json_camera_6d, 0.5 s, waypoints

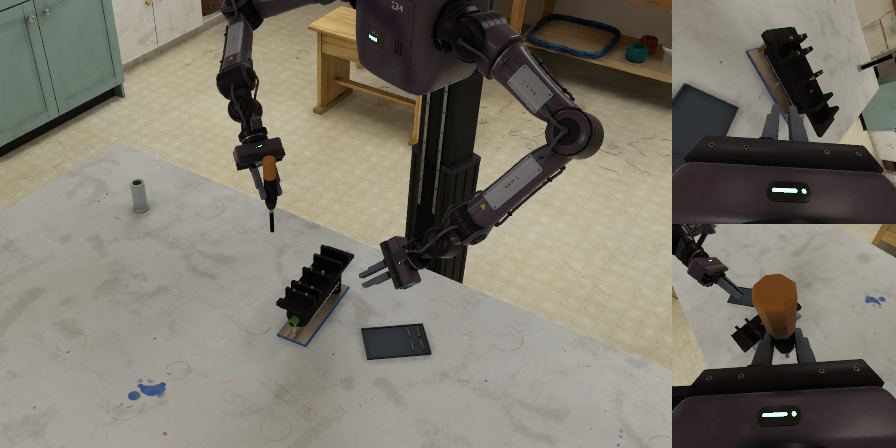R -152 -74 1843, 30 94 -16, -91 24 -33, 28. L 71 127 1818, -77 42 49, -31 -91 29, 12. Base. Camera 1332, 1 -79 -61
{"right": {"position": [-0.152, -0.074, 1.843], "rotation": [0.269, -0.245, -0.932, -0.915, 0.238, -0.327], "gripper": 0.028}, "left": {"position": [0.071, 0.127, 1.818], "rotation": [-0.565, -0.073, -0.822, -0.306, -0.906, 0.291], "gripper": 0.012}, "base": [0.000, 0.000, 0.000]}

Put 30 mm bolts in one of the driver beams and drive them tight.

{"right": {"position": [-0.072, -0.034, 1.770], "rotation": [0.268, -0.246, -0.931, -0.915, 0.238, -0.326], "gripper": 0.000}, "left": {"position": [0.125, 0.157, 1.817], "rotation": [-0.329, 0.517, -0.790, -0.862, -0.506, 0.028], "gripper": 0.012}, "base": [0.000, 0.000, 0.000]}
